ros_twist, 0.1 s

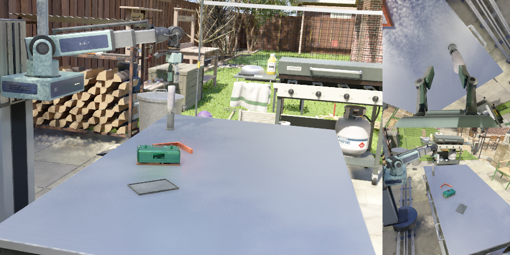R 582 311 264, 1 0 -100, -69 73 0, 56. Base. Camera 1143 -1907 555, -20 95 -23, 98 21 5

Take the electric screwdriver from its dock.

twist: {linear: {x: -0.021, y: 0.068, z: -0.039}, angular: {x: -0.08, y: 0.00, z: -0.16}}
gripper: {position: 0.056}
cmd_vel: {linear: {x: 0.000, y: 0.000}, angular: {z: 0.00}}
